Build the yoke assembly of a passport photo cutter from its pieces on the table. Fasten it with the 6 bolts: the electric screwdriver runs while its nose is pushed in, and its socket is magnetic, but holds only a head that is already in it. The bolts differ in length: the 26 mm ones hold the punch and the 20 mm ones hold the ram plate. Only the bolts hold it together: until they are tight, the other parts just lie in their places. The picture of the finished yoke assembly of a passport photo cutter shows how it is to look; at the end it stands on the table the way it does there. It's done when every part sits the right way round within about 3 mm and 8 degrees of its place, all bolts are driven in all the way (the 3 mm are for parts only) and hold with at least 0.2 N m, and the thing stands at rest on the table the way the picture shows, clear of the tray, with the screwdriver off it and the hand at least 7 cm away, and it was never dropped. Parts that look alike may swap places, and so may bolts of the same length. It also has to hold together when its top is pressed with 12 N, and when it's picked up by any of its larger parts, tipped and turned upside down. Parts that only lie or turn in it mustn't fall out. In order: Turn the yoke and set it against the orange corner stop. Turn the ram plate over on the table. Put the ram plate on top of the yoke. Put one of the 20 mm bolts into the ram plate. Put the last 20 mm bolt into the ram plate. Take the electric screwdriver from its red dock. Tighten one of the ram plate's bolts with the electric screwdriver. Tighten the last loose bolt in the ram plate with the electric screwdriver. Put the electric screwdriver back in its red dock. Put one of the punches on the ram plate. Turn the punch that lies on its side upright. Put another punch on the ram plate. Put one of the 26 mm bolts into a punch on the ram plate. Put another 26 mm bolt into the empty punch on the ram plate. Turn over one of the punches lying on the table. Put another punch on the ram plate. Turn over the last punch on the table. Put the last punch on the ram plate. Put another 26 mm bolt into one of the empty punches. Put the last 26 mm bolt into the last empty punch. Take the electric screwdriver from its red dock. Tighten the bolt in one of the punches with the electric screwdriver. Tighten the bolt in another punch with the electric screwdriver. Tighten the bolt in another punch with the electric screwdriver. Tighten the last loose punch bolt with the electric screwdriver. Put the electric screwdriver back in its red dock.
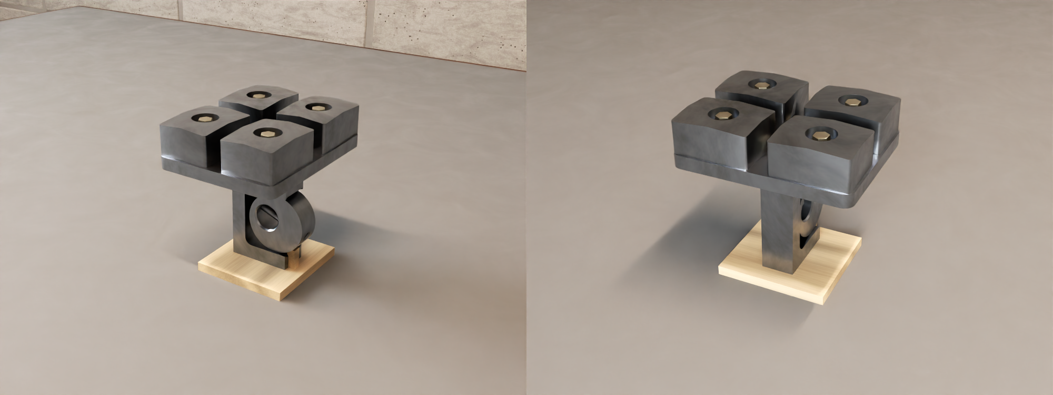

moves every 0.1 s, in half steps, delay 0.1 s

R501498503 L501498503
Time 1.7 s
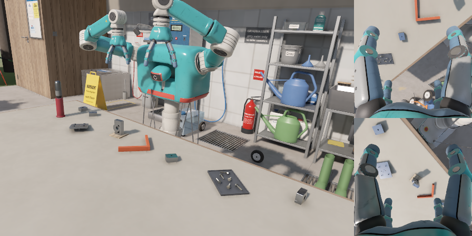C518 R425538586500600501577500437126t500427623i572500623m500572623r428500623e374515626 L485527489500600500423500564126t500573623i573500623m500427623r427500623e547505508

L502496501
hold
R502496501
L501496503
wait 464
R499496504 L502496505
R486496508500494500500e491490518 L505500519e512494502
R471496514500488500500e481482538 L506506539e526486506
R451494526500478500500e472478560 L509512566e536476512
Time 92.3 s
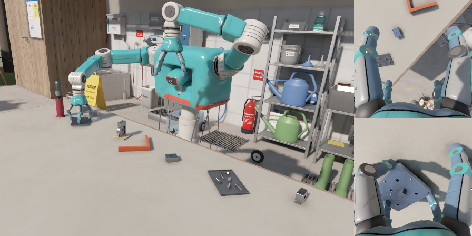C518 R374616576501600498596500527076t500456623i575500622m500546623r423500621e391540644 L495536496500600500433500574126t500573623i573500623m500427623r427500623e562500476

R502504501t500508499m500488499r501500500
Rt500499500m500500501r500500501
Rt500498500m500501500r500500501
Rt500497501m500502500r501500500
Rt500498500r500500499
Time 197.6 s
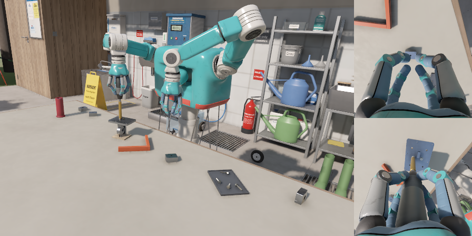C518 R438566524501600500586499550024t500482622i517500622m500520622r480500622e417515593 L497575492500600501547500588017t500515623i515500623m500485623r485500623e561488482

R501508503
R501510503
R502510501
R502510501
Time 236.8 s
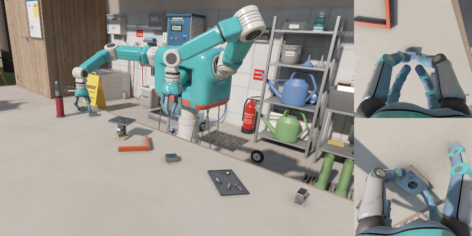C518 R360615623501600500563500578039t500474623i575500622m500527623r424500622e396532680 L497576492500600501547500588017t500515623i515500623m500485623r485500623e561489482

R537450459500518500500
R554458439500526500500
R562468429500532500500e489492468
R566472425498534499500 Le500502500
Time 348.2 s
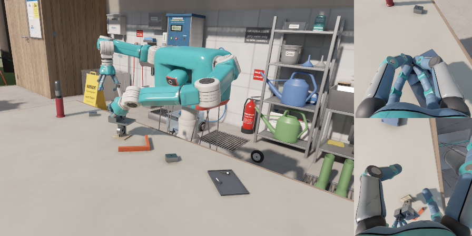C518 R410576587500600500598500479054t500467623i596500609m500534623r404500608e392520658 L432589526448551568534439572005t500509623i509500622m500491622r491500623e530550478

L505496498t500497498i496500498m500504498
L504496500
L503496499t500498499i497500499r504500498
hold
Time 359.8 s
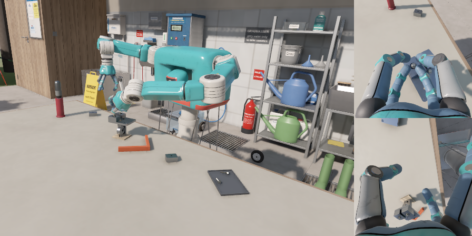C518 R410576587500600500598500479054t500467623i596500609m500534623r404500608e392520658 L435581522448551568534439572017t500515623i515500623m500485623r485500623e534546476

R490480509500492500500 L520468493493500495500
R471516514500480500500 L547474478482500486500e528438483
R455554521500468500500 L571486465472502478500
R447572527500464500500 L584490460467500474500
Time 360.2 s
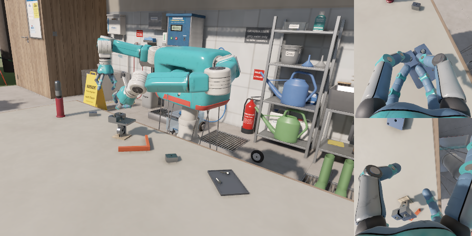C518 R405577589501600500599499489057t500465623i596500609m500535623r404500608e392520660 L442577518452561563530444578017t500515623i515500623m500485623r485500623e537538474

R445574526499462502500e501526526 L591492460465500474500
R442576523499460502500 L595492460465500474500
R443576521499462502500 L593494459465502474500
R450576519500466500500 L592498456465502474500
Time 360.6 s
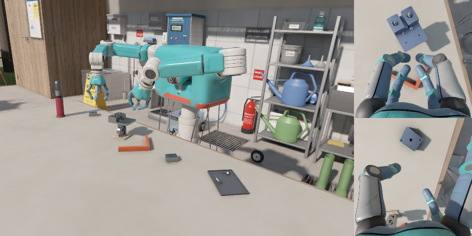C518 R393594594501600500598499518057t500465623i596500609m500535623r404500608e392526665 L462577509466583544520461590017t500515623i515500623m500485623r485500623e549521471

R460560515500474500500 L588490455465500474500
R481546510499486502500 L589488459465500474500
R496530505 L586488460465500474500
R502512501 L582492461467500474500
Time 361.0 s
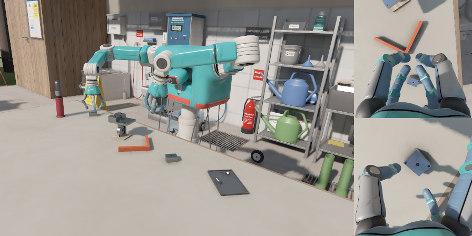C518 R386607597501600500594500533057t500465623i596500609m500535623r404500608e392533667 L482576499484596521515481597017t500515623i515500623m500485623r485500623e559511472

R500500500500500500500 L574494464470500478500
R502496501 L556494477477500482500
R502496501 L535494486485500488500
L516496493
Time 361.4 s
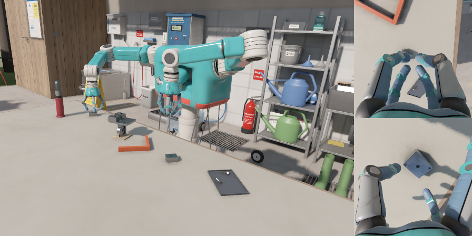C518 R386608597501600500594500533057t500465623i596500609m500535623r404500608e392534666 L496575492498600502513499599017t500515623i515500623m500485623r485500623e565507473

hold
hold
hold
L501496503
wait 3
R499498502
R496508505
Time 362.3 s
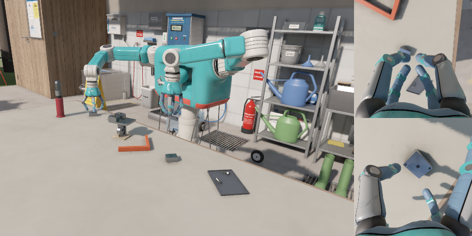C518 R386608597501600500594500533057t500465623i596500609m500535623r404500608e392534666 L497575492500600500513500599017t500515623i515500623m500485623r485500623e566506473

R492518510
R490524509
R493526508
R498524506
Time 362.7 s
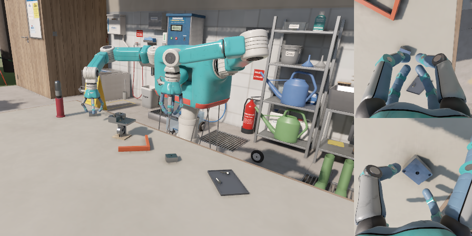C518 R384612598501600500594500533057t500465623i596500609m500535623r404500608e392536667 L497575492500600500513500599017t500515623i515500623m500485623r485500623e566506473

R499518502
R502510501
R502502501
hold
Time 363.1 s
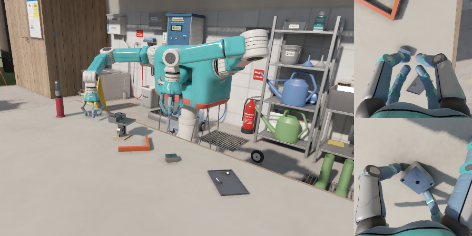C518 R384617598501600500594500533057t500465623i596500609m500535623r404500608e392538666 L497575492500600500513500599017t500515623i515500623m500485623r485500623e566506473

Rt500502500m500498500
Rt500505500m500495500
R500498500
Rt500505500m500495500
Rt500505500m500495500
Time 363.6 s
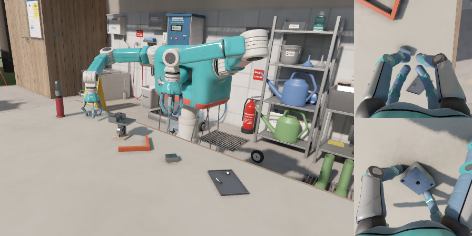C518 R384617598501600500594500533048t500469623i596500609m500531623r404500608e392539666 L497575492500600500513500599017t500515623i515500623m500485623r485500623e566506473

Rt500505500m500495500
R502496501t500505500m500499500
Rt500501500m500499500
Rt500504499i499500501m500493498r501500501
Rt500506498i496500504m500489497r505500504
Ri495500504
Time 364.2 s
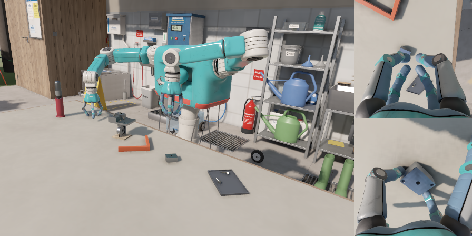C518 R384617598501600500594500533042t500473623i596500609m500529624r404500608e392539666 L497575492500600500513500599017t500515623i515500623m500485623r485500623e566506473

Rt500507498i495500504m500490497r505500504
Ri495500504r505500504
Ri495500504r505500504
Ri494500504r506500504
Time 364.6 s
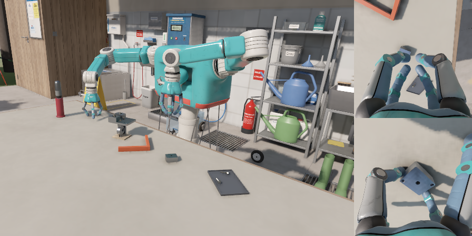C518 R384617598501600500594500533040t500474623i591500613m500527623r409500613e392539666 L497575492500600500513500599017t500515623i515500623m500485623r485500623e566506473

Ri495500504r506500504
Rr506500504
Ri497500502r506500503
Ri500500499
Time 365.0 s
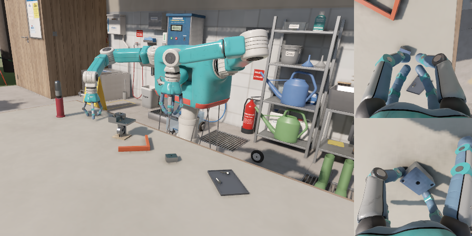C518 R384617598501600500594500533040t500474623i586500617m500528623r416500617e392539666 L497575492500600500513500599017t500515623i515500623m500485623r485500623e566506473

R500492504i502500499r503500502
R499486508i500500499
R498480512i497500502r501500501
R496478516i497500502
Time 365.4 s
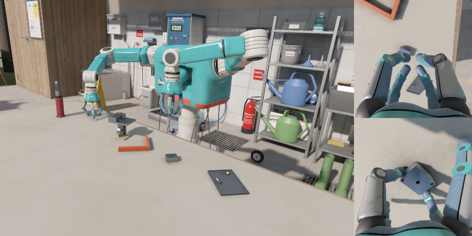C518 R384616599501600500594500533040t500474623i586500617m500527623r420500620e392538667 L497575492500600500513500599017t500515623i515500623m500485623r485500623e566506473

R495480518i496500502
R495484519i498500501
R494488521
R494490521i498500501
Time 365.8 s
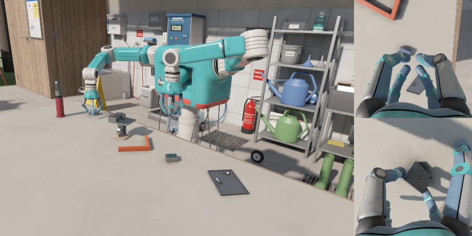C518 R382613602500600499594500533040t500474623i581500619m500527623r421500620e393535670 L497575492500600500513500599017t500515623i515500623m500485623r485500623e566506473

R494494521
R494496521
R493496523
R494496521
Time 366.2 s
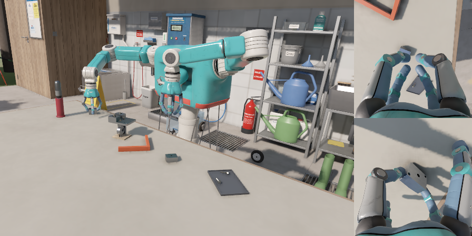C518 R381612607501600500594500533040t500474623i579500620m500527623r421500620e394534674 L497575492500600500513500599017t500515623i515500623m500485623r485500623e566506473

R494494521
R496496522
R494500521
R495504519
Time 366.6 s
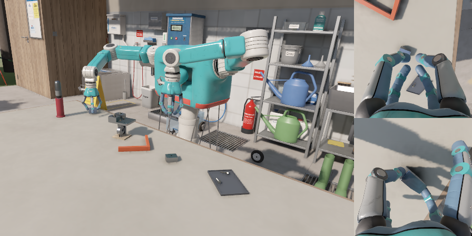C518 R379612611500600499594500533040t500474623i579500620m500527623r421500620e395533678 L497575492500600500513500599017t500515623i515500623m500485623r485500623e566506473

R495508518
R496512516
R497514514
R498514512
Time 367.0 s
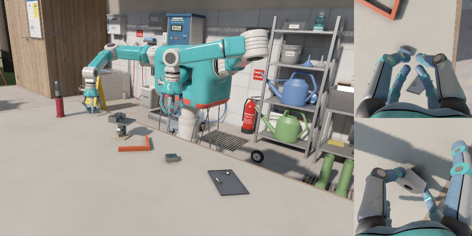C518 R378614615500600500594500533040t500474623i579500620m500527623r421500620e396533680 L497575492500600500513500599017t500515623i515500623m500485623r485500623e566506473

R497510507
Rt500507497
hold
hold
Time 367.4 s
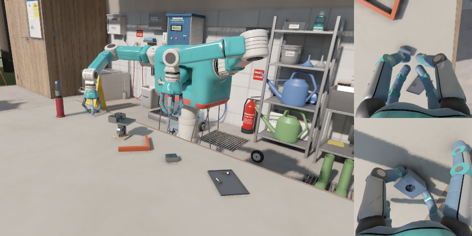C518 R377617617501600499594500533040t500474623i579500620m500528623r421500620e396533680 L497575492500600500513500599017t500515623i515500623m500485623r485500623e566506473

Rt500506498
hold
hold
hold
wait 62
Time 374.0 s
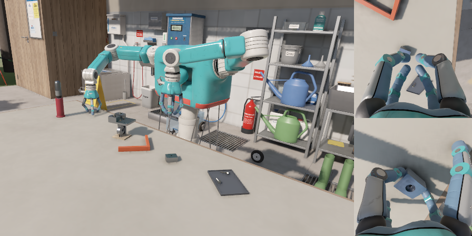C518 R377617617501600499594500533040t500474623i579500620m500528623r421500620e396533680 L497575492500600500513500599017t500515623i515500623m500485623r485500623e566506473

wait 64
R502498501t500504499m500495499
Rt500501500m500499500
Rt500499500m500501500
Rt500497500m500503500
Rt500496500m500504500
Rt500492500i504500498m500507500r496500498
Rt500494500i510500494m500505500r490500494
Ri511500493r489500493
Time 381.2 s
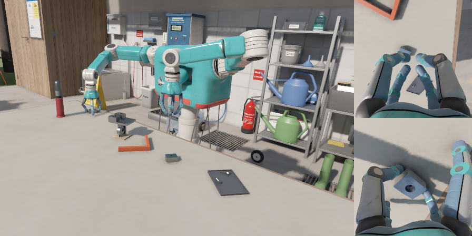C518 R377617617500600499594500533052t500467624i581500620m500533624r419500620e396534680 L497575492500600500513500599017t500515623i515500623m500485623r485500623e566506473

Ri511500493r488500491
Ri509500493
R500490500t500501500m500499500r494500495
R500478500i504500496r496500497
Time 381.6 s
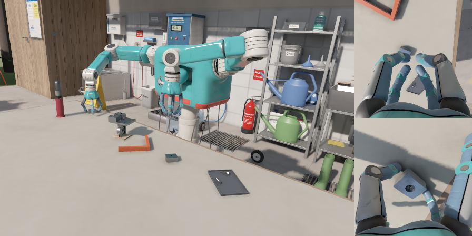C518 R377617617501600500594500533057t500465623i593500611m500535624r407500611e396534680 L497575492500600500513500599017t500515623i515500623m500485623r485500623e566506473

R503466497501500496500
R511458487506500485500
R518460481509500478500
R519472479506500479500
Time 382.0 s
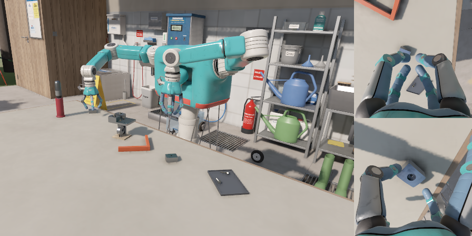C518 R379610615508600502594492533055t500466623i595500609m500534624r404500609e396532679 L497575492500600500513500599017t500515623i515500623m500485623r485500623e566506473

R516484487504500484500
R508492495
hold
hold
